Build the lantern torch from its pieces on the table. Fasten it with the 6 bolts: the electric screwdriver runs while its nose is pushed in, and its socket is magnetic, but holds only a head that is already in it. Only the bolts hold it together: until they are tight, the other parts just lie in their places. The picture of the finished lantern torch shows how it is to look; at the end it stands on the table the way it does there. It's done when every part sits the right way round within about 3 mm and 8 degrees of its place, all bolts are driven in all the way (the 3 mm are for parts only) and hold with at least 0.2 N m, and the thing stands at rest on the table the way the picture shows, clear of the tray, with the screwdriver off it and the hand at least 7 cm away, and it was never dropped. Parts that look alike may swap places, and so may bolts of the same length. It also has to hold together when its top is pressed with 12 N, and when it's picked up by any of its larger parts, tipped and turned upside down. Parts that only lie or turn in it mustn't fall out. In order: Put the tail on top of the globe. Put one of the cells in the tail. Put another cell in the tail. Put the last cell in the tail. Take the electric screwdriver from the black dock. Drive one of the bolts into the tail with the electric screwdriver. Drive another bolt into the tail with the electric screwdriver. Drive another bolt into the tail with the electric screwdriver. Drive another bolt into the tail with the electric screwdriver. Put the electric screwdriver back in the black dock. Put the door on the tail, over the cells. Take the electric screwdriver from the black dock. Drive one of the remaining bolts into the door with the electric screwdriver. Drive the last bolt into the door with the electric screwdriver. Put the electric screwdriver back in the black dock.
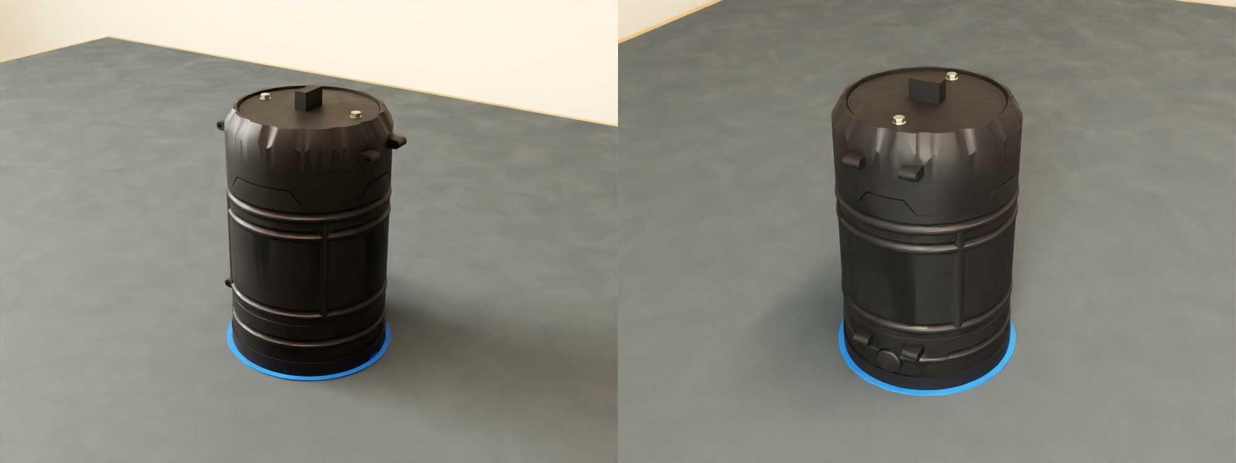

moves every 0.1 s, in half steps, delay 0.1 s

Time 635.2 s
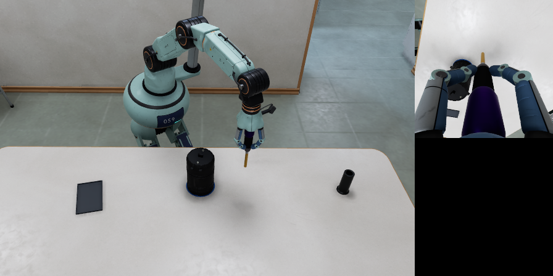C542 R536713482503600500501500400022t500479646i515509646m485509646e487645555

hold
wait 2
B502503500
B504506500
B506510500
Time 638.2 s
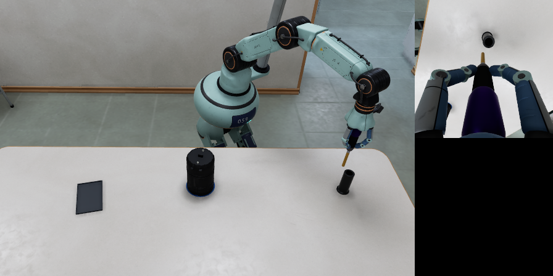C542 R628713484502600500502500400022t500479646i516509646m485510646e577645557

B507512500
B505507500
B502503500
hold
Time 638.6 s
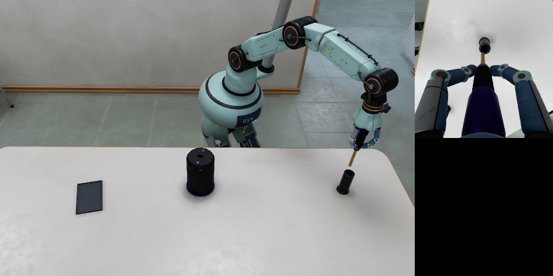C542 R634713485502600500502500400022t500479646i516509646m485510646e584645557

hold
hold
Rm537477465
hold
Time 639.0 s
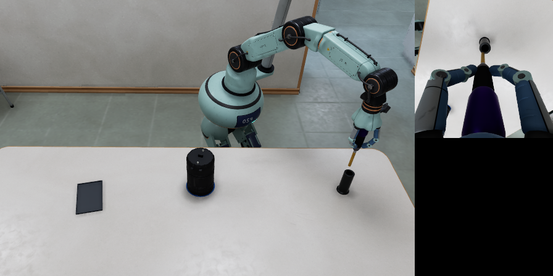C542 R633713485503600500502500400022t500479646i516509646m485510646e584645557

hold
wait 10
R502504500
R504518500
R506534500
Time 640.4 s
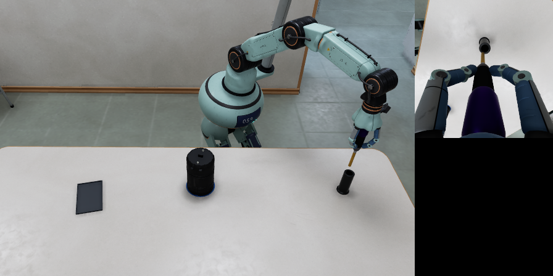C542 R633714485503600500502500400022t500479646i515509646m485509646e584646557

R508552498498502500500
R510564498
R506564500
R502558502
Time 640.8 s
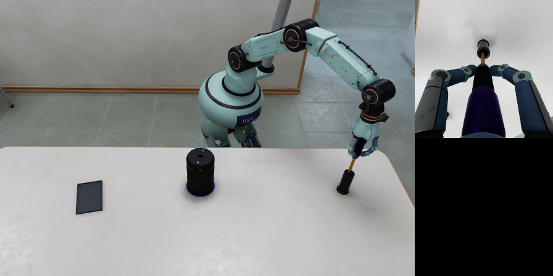C542 R635723484502600500501500400022t500479646i515509646m485509646e585648556

R500550500500500500500
R500542500
R500538500
R500532500
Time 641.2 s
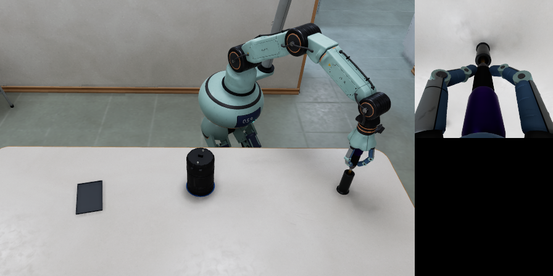C542 R635735484502600500501500400022t500479646i515509646m485509646e587651554

R502520500
R500512500
hold
R500500500
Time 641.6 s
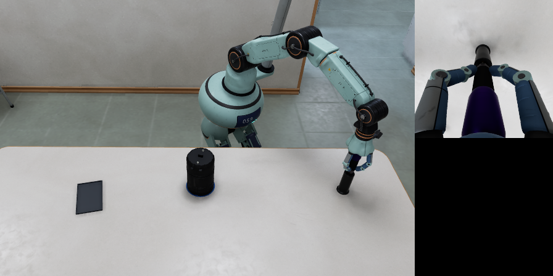C542 R636742484502600500501500400022t500479646i515509646m485509646e587653553

hold
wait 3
R498502500
R498504500
R500506500
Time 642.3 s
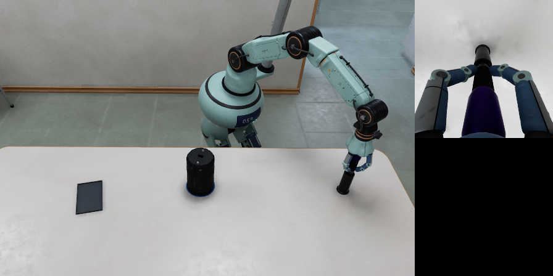C542 R635743484502600499501499400022t500479646i515509646m485509646e587653553

R500508500
R500508500
R500508500
R500508500
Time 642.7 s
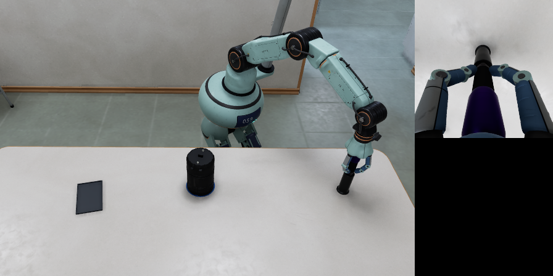C542 R635744484502600500501500400022t500479646i515509646m485509646e588654552

R500506500
R500498500m538477466
hold
hold
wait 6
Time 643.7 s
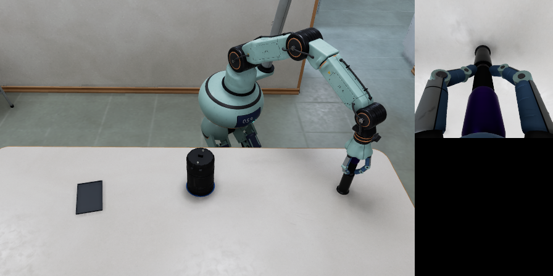C542 R635746484502600500501499400022t500479646i516509646m485510646e588654552

hold
Rt500526485i469482475m533480473
Rt500521489i474485481m528483480
Rt500511495i486492492m514491492
R500494500t500500499i499500500m501500500
R502484500t500498500i502501500m498501500
R502470500i501500500m500500499
R500454500i500500499m500500499
R500438502
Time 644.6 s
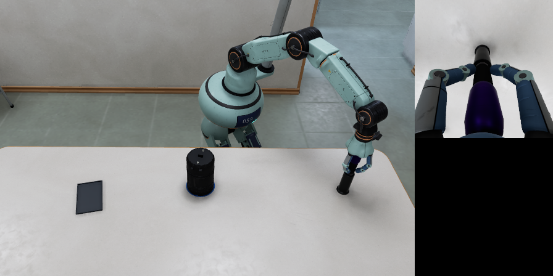C542 R636743484502600499501499400027t500476646i517510647m482511647e588653553

R500426500t500486500i514508499m486508499
R500416500t500474500i523513499m476513499
R500422498t500484500i515509500m484509499
R500434500t500484500i515509500m484509500
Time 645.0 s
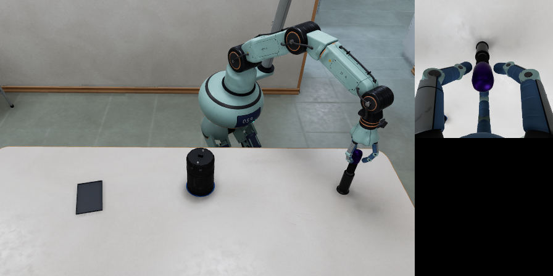C542 R636729484503600499501499400041t500469646i523514646m477514646e586649555

R498454500t500494500i509505500
R498472500i507504500
R500486500
hold
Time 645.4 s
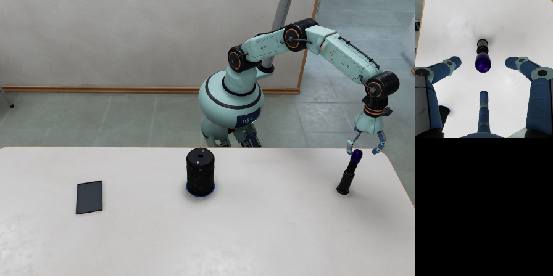C542 R635716484503600499501499400081t500450646i541524646m458524646e585647556

hold
hold
hold
hold
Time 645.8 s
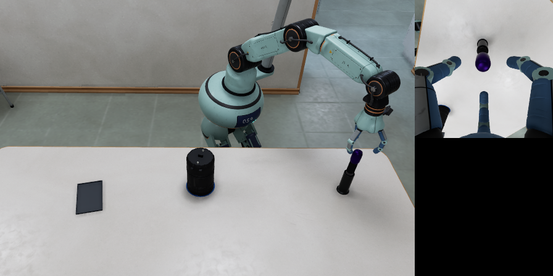C542 R635715484502600499501499400084t500450646i543525646m457525646e585647556

hold
hold
hold
hold
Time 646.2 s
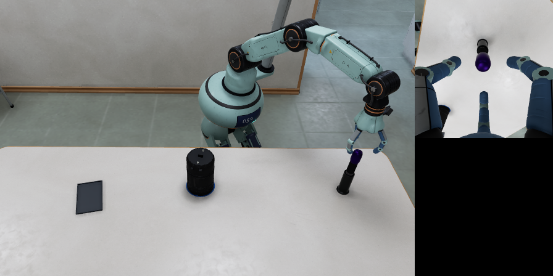C542 R635715484502600499501499400084t500450646i543525646m457525646e585647556

done
